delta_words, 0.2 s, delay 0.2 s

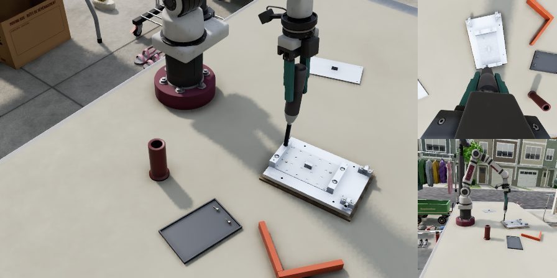R 194 624 806, 9 99 -11, -76 0 -65, 33. Camera 821, 1 69 72, 100 -1 0

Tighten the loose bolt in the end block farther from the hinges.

R down 4 near 1 tipaway 0 close 33
